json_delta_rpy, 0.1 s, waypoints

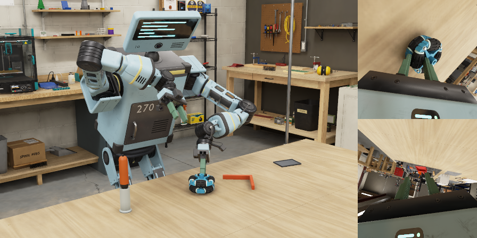R 535 -166 350, 80 -20 -57, -7 91 -41, 39. L 446 19 55, 43 -42 -80, 57 -55 61, 32. Base. Camera 1824 -1125 707, -78 58 -22, 60 80 -1

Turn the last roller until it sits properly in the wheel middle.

{"right": {"position": {"x": 0.3, "y": 0.3, "z": -0.5}, "rotation": {"roll": 0.4, "pitch": 0.1, "yaw": 0.0}}, "left": {"position": {"x": 0.8, "y": -0.9, "z": 0.7}, "rotation": {"roll": 4.5, "pitch": 4.1, "yaw": 0.2}, "grip": 0.00}, "base": {"forward": 0.0, "left": 0.3, "turn_left": 0.0}}
